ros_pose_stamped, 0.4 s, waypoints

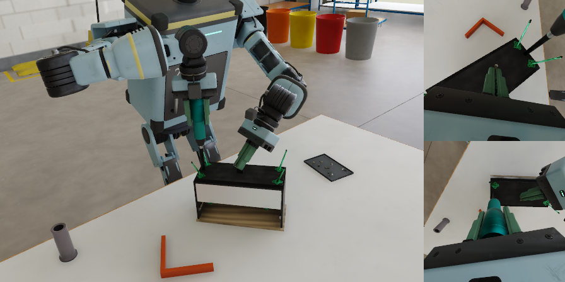R 407 -214 309, 2 -1 -100, 58 81 0, 36. L 490 -146 177, -7 -67 -74, -99 11 0, 2. Base. Camera 1143 -685 716, -72 50 -48, 60 80 -7
right_pose: {position: {x: 0.4066, y: -0.2143, z: 0.3088}, orientation: {x: 0.305, y: 0.952, z: -0.002, w: 0.010}}
right_gripper: {position: 0.0364}
left_pose: {position: {x: 0.4898, y: -0.1458, z: 0.1766}, orientation: {x: 0.624, y: -0.694, z: 0.240, w: 0.268}}
left_gripper: {position: 0.0019}
base: {forward: 0.0000, left: 0.0000, turn_left: 0.000}

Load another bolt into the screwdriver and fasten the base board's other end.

right_pose: {position: {x: 0.4069, y: -0.2154, z: 0.3586}, orientation: {x: 0.305, y: 0.952, z: -0.003, w: 0.007}}
right_gripper: {position: 0.0000}
left_pose: {position: {x: 0.4900, y: -0.1461, z: 0.1737}, orientation: {x: 0.625, y: -0.694, z: 0.238, w: 0.267}}
left_gripper: {position: 0.0000}
